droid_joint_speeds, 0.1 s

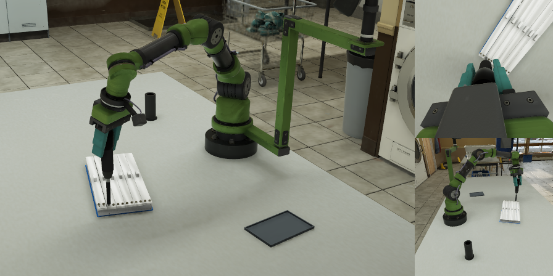R joints -38 43 -19 60 -31 92 58, 501 205 946, 14 -24 -96, -87 -50 0, 36. Camera 950 1445 1538, -47 -79 -40, -87 50 3

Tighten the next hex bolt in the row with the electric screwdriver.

[0.00, 0.01, 0.00, -0.01, 0.00, 0.00, 0.01, 1.00]
